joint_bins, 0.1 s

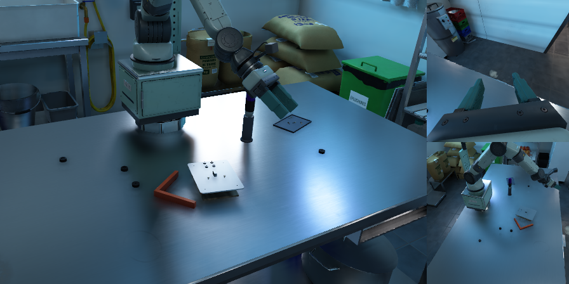R joints 14 38 18 98 -76 -15 -136, 669 48 320, 73 38 -57, 52 -85 10, 62. Camera 1450 -645 749, -75 47 -46, 50 86 6

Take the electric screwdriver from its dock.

118 121 123 133 147 137 129 169
